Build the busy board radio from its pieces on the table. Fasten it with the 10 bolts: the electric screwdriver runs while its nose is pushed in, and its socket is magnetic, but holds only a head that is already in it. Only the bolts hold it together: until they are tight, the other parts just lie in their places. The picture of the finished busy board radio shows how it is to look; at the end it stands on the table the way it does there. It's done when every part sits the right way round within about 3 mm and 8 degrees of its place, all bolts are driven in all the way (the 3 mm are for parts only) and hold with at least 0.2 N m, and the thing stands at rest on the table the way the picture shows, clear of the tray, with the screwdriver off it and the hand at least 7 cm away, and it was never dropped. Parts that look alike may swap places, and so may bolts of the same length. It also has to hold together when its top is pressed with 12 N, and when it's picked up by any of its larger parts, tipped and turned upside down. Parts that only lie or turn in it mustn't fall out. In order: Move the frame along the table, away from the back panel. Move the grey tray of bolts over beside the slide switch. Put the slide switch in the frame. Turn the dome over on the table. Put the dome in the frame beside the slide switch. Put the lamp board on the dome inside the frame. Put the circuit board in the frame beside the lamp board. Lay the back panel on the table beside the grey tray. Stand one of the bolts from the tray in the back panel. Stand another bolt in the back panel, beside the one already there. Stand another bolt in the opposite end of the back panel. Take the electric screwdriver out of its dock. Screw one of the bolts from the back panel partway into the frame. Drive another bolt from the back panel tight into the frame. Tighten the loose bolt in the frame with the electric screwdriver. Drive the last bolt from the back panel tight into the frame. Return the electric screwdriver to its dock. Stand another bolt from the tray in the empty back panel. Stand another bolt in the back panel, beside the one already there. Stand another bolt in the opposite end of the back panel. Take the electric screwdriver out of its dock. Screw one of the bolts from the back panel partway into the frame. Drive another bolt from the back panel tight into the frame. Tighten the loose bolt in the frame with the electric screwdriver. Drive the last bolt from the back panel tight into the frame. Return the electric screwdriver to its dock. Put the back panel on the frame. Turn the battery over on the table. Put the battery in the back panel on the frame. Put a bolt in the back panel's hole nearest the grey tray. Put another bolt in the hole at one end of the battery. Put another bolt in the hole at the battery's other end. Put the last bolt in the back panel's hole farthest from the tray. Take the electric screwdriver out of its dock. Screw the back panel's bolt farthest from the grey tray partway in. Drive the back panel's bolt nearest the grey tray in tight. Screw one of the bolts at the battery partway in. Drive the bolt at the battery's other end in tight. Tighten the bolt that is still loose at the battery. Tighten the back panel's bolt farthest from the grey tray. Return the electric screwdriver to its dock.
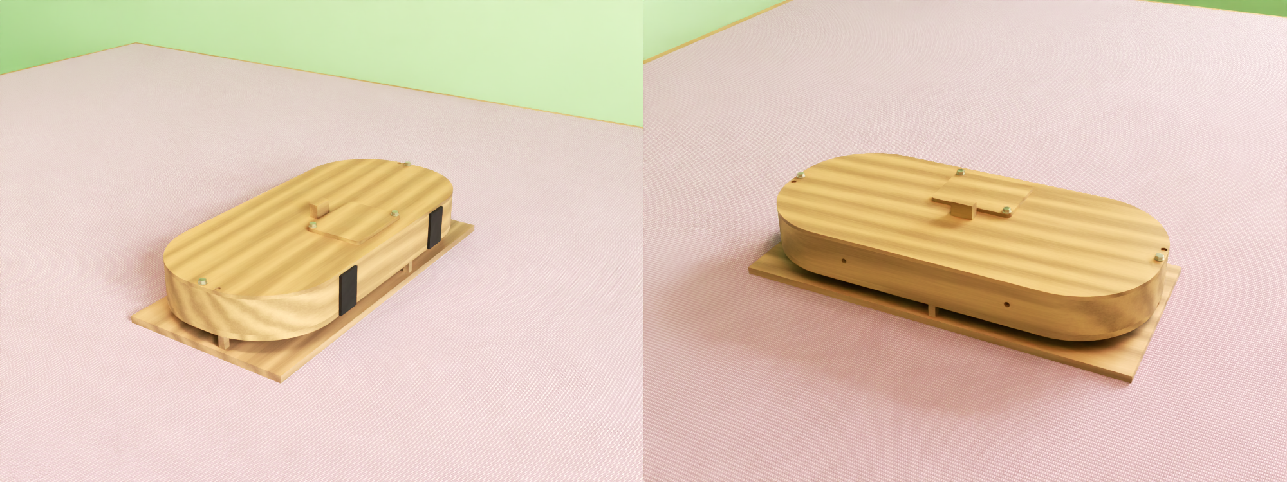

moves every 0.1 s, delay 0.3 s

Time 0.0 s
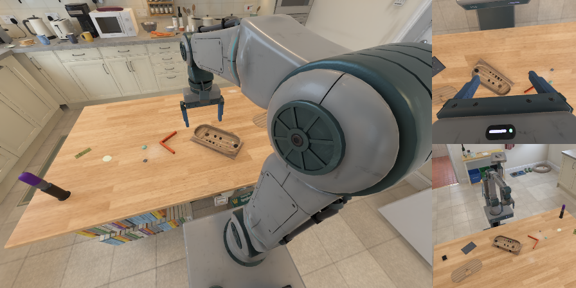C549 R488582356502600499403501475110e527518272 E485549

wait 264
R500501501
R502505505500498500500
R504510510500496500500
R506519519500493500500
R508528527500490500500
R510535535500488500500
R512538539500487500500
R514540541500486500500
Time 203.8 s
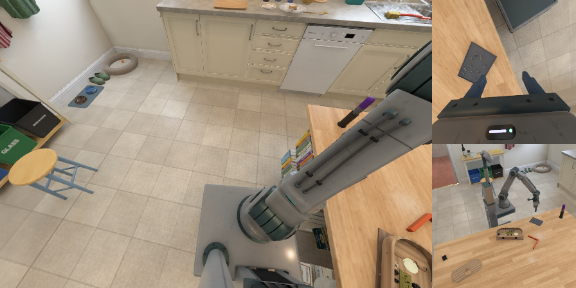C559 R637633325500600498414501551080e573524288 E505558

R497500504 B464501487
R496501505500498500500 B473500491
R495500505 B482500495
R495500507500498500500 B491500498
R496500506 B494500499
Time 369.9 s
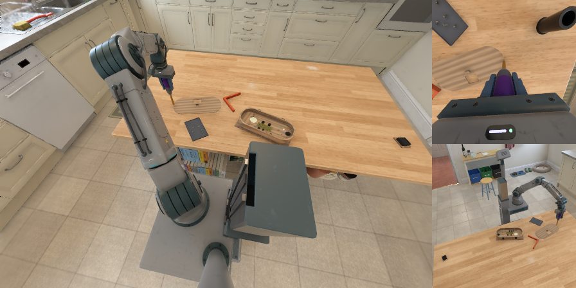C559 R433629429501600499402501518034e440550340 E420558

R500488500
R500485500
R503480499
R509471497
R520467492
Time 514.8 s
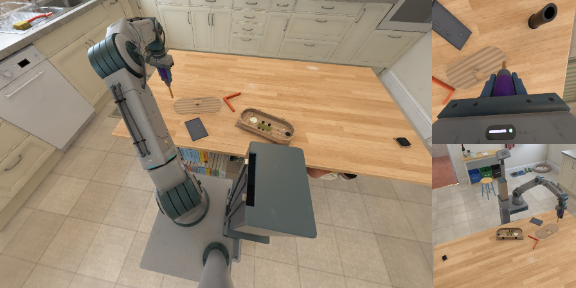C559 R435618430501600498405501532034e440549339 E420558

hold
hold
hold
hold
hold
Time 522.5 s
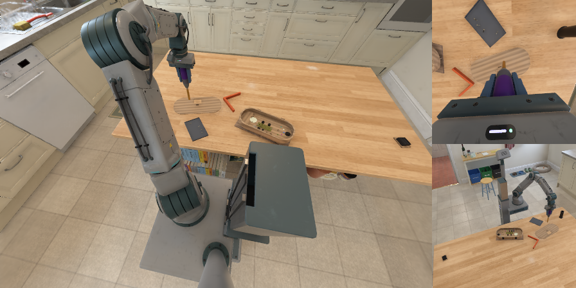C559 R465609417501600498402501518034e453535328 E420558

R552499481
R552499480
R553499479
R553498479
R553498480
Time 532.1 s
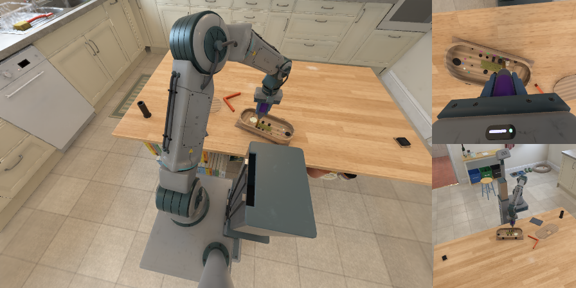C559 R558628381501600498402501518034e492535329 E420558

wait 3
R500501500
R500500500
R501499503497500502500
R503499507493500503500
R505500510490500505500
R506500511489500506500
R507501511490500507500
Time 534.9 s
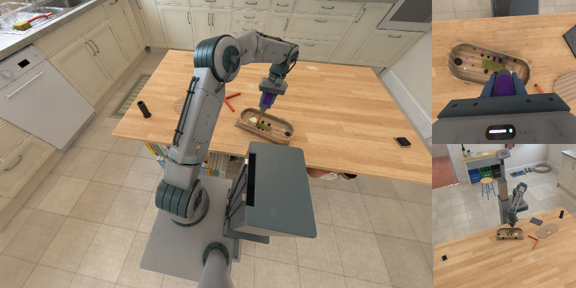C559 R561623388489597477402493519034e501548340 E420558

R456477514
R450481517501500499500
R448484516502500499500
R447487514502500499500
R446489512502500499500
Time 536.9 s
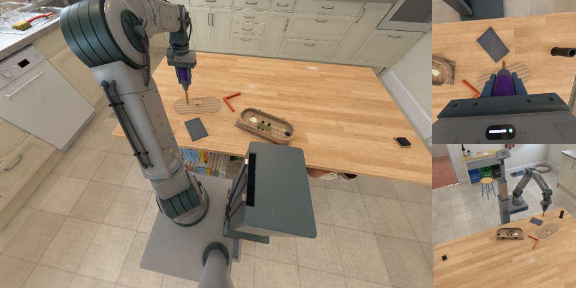C559 R462602403496599490402498518034e457527317 E420558

R446500504502500499500
R445501505502500499500
R444502505502500499500
R445501505502500499500
R445501505502500499500
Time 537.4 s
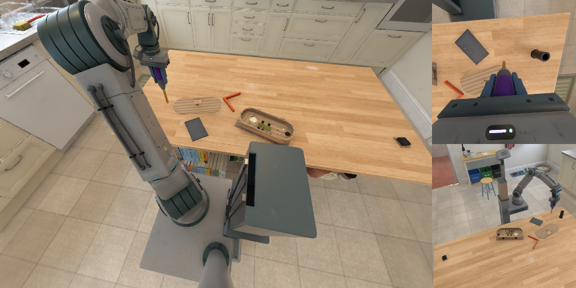C559 R431602405499600493401500517034e444530317 E420558

R447501506502500500500
R452501505502500500500
R460501504502500499500
R470501503
R480501503501500500500
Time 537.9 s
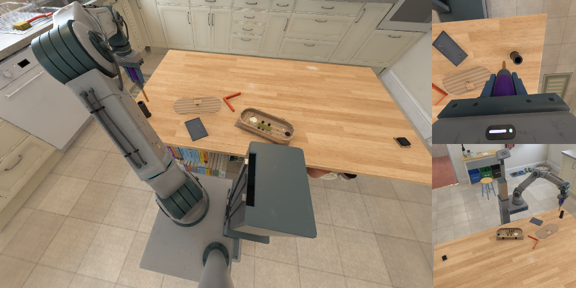C559 R406603407500600496402501517034e435537320 E420558

R490500502
R496499500
hold
hold
hold
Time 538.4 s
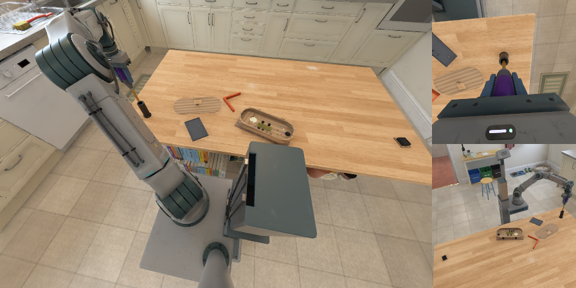C559 R394604409501600498402501517034e428543323 E420558

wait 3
R501500500
R501505500
R501512501501500500500
R501522501
R501530500
R500534500
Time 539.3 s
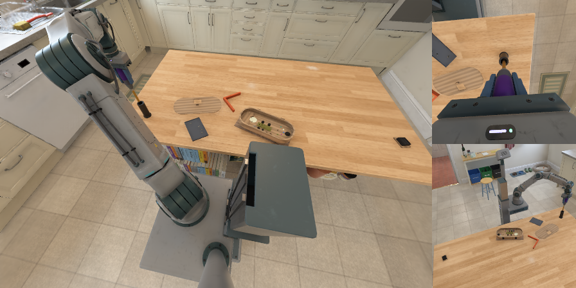C559 R394606409501600498401501517034e427543323 E420558

R500534501
R500531501
R500527500
R500521499
R500516499
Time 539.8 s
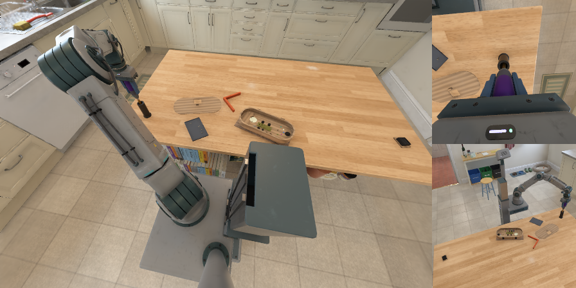C559 R394621409501600499402501517034e426545324 E420558

R500510500
R500507500
hold
R500502500500500500530
hold
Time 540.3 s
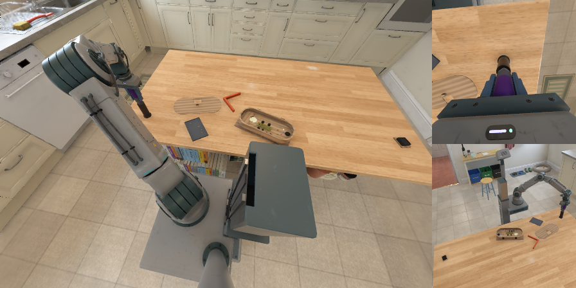C559 R394631409501600499401501517034e424548326 E420558

hold
hold
R500499500
hold
hold
R500500500
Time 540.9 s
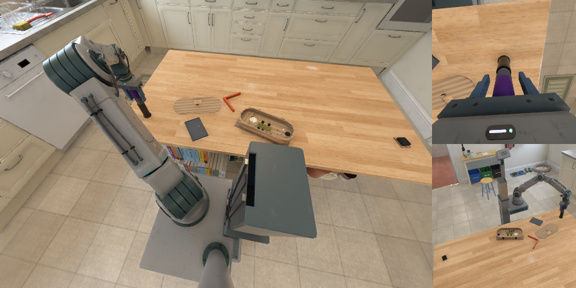C559 R394631409501600499401501517064e423548326 E420558

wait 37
R500497500
R500491499
R501480499
R502469498
R501458498
R500450498
R504453501500502500500
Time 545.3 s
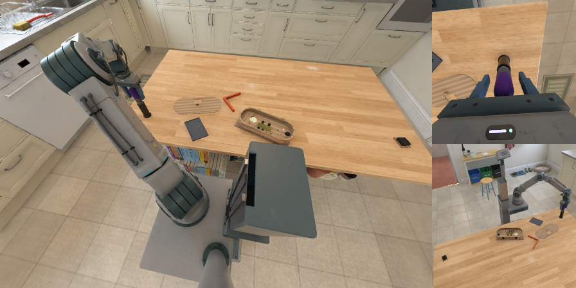C559 R395626409501600499402501517064e424547326 E420558

R515464504500507500500
R528483508500514500500
R540504511499520500500
R546520514499524500516
R548526516500525500500
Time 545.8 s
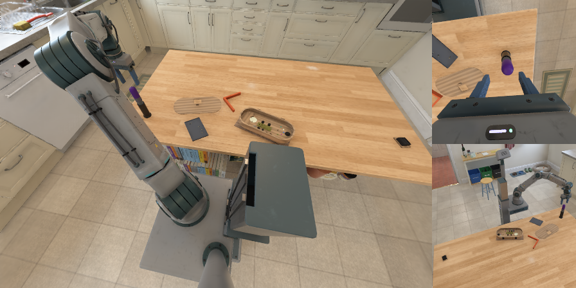C559 R401604410501600499404501527064e430541323 E420558

R548526514500525500500
R547525512500524500500
R547524512500524500500
R546524512500525500500
R547524513500525500500
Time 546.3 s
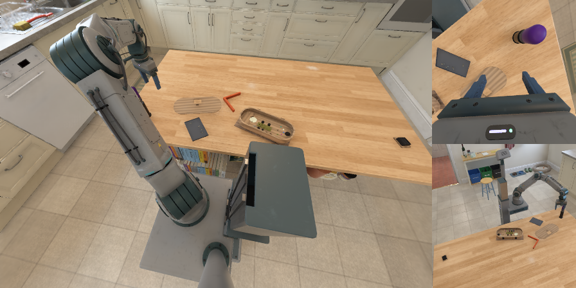C559 R427616416500600498424501565080e435541328 E420558

R547525513500524500500e505512517
R547525513501524499500
R547524513501525499500
R546522513500525500500
R546522512500524500500
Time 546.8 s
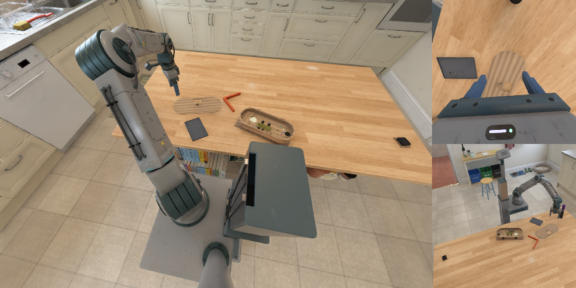C559 R452629421499600498459501591080e438547336 E420558

R539523511500519500500
R527524508500513500500
R515522504500508500500
R506517501
R502510499
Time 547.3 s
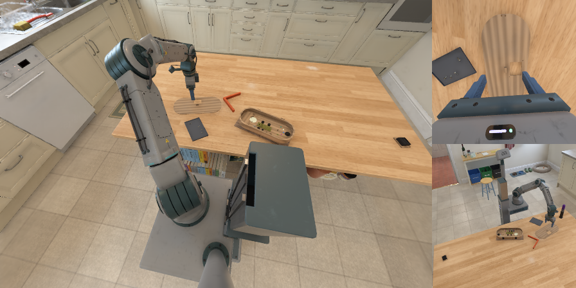C559 R473641425498600498495502600080e444555346 E420558

hold
hold
hold
hold
hold
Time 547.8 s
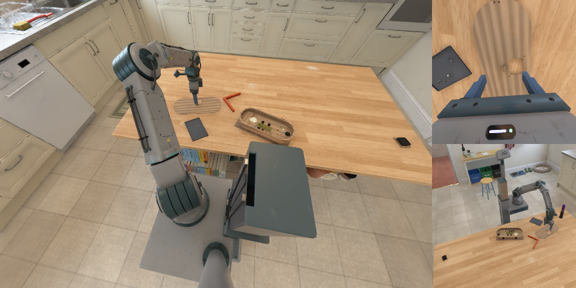C559 R474646425498600498498502600080e445557348 E420558

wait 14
R500501500500500500460
R500506500500500500460
R500513500500500500460
R500520500500499500477
R500524501
R499522501
R499517501501500500500
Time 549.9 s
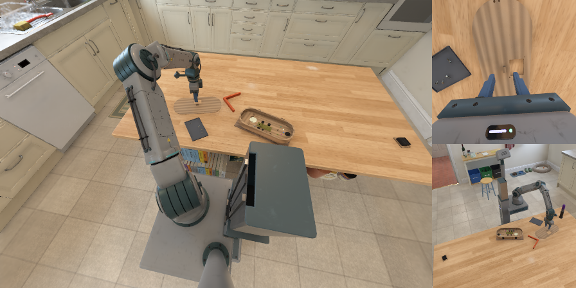C559 R474649425498600498498502600038e444558349 E420558

R500512500
R501510500
R501506500
hold
hold
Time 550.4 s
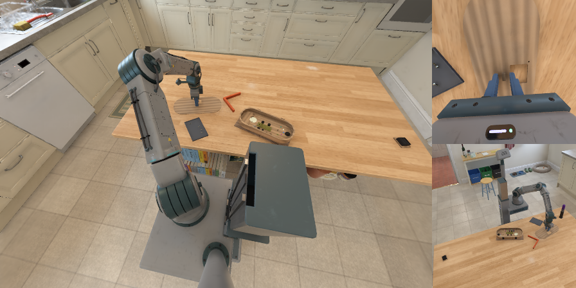C559 R474659425498600499497501600024e444563352 E420558

R499499500500500500476
hold
hold
hold
hold
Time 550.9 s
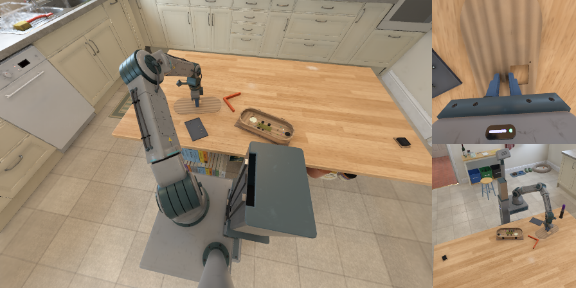C559 R474660425498600499497501600007e444563352 E420558

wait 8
R500497500
R501492500
R504483498500501500500
R510473493500502500500
R519468485500504500500
R528468477500505500500
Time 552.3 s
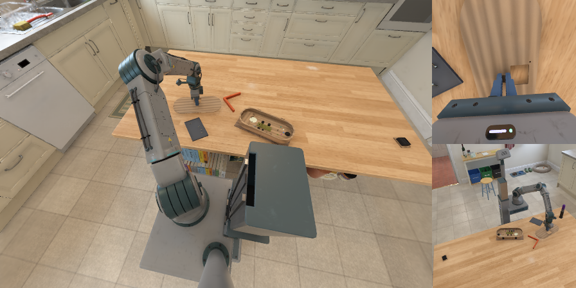C559 R475657425498600499497501600007e445562351 E420558

R535472471500506500500
R538475469499507500500
R538479468499508500500
R539483468499508500500
R541488466500508500500
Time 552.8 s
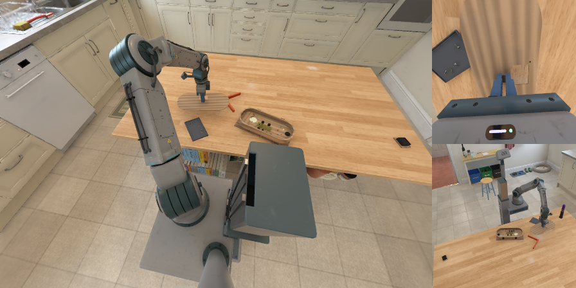C559 R489642413498600500506501600007e450548342 E420558

R542493466500508500500
R542497466500508500500
R543499466500508500500
R544499465500508500500
R545499464500508500500
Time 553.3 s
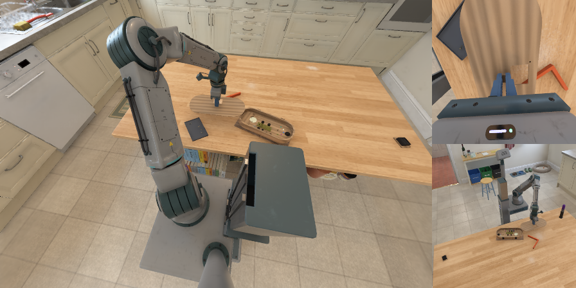C559 R510636396498600500521501598007e458539336 E420558

R544501465500508500500
R543503466499509500500
R542505467499509500500
R542505467500508500500
R542505466500508500500
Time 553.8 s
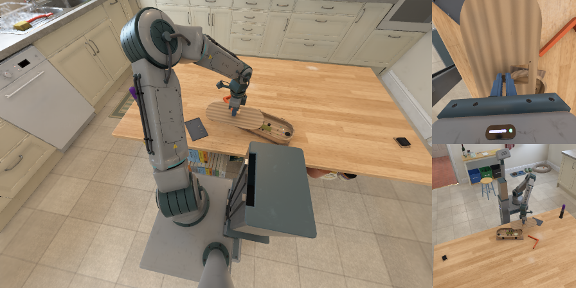C559 R532637377497600500535501594007e469536333 E420558

R540505466500508500500
R536507470500507500500
R531507475500505500500
R523506482500504500500
R515504488500503500500
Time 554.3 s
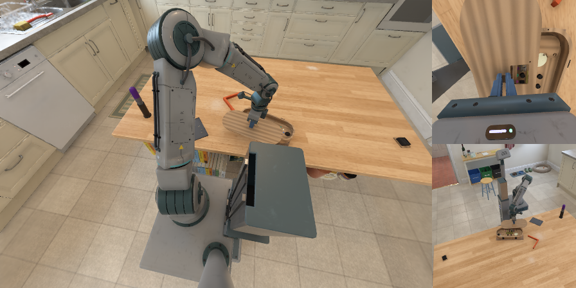C559 R551640361497600500547501588007e479536333 E420558

R508502493
hold
hold
hold
hold
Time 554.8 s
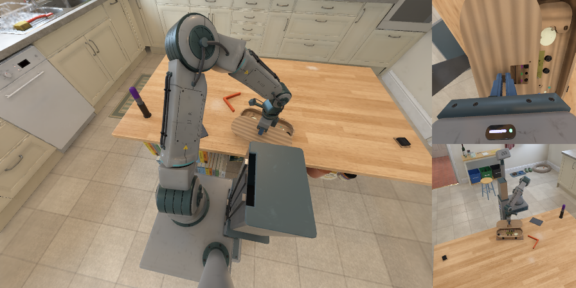C559 R560642354497600501551501586007e487538334 E420558

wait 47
R501500502
R505500507
R510501515
R517502527500501499500
R521503536
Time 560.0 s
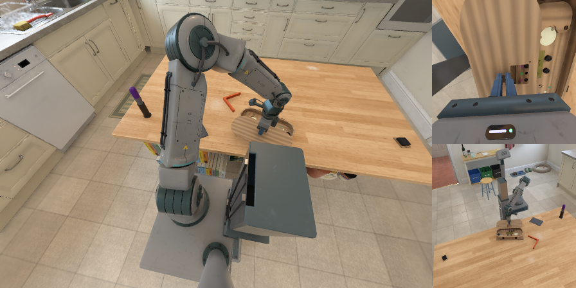C559 R560642354497600501551501586007e488539335 E420558

R523502540500501499500
R520503536500501500500
R515505528
R510509519
R506510510
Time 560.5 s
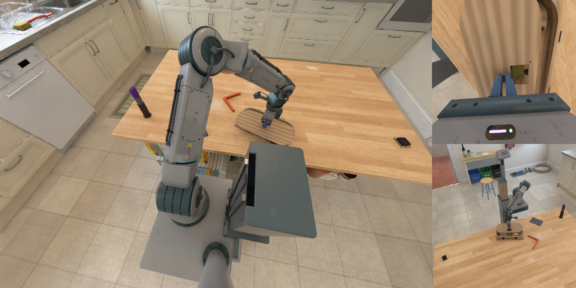C559 R569643368497600500552501585007e492547343 E420558

R502508504
R500504500
hold
hold
hold
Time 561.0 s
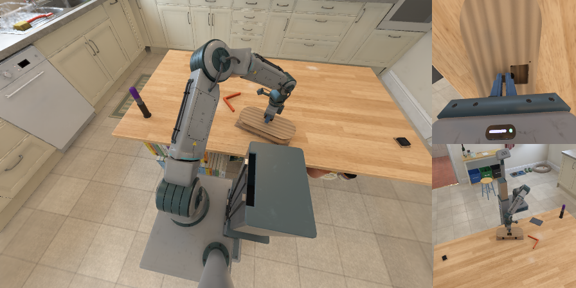C559 R573647377497600500553501585007e497555348 E420558

hold
hold
R500500500
hold
R500501500499501499500
R500502500
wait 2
R500501500500500499500
hold
